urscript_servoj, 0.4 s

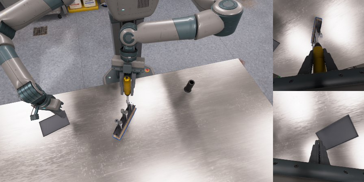R joints 43 74 -60 100 -97 71 46, 503 -497 65, 3 16 -99, -39 -91 -16, 2. L joints 97 2 -97 106 -110 79 -92, 556 -147 268, 38 -14 -91, 34 94 0, 33. Torso joints 753. Camera 922 -217 922, -48 15 -87, 25 97 3
servoj([0.7494, 1.2853, -1.0552, 1.7467, -1.7001, 1.2403, 0.8029]) # right
rq_move(252) # right
servoj([1.6875, 0.0390, -1.6977, 1.8550, -1.9229, 1.3856, -1.6131]) # left
rq_move(189) # left
set_torso([0.753])

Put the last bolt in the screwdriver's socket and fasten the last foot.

servoj([0.6834, 1.3329, -0.9381, 1.6929, -1.2362, 1.1245, -0.0140]) # right
rq_move(255) # right
servoj([1.7304, -0.0149, -1.6553, 1.7802, -1.8653, 1.4094, -1.6478]) # left
rq_move(254) # left
